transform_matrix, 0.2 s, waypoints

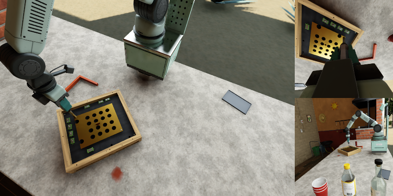R 503 -151 171, 0 0 -100, -2 -100 0, 29. Camera 604 231 644, -51 -19 -84, -44 89 6
matrix: 1.000 -0.024 -0.001 0.503 -0.024 -1.000 -0.002 -0.151 -0.001 0.002 -1.000 0.171; gripper: 0.029

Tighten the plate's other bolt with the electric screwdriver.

matrix: 1.000 -0.025 0.004 0.502 -0.025 -1.000 -0.001 -0.151 0.004 0.001 -1.000 0.167; gripper: 0.000
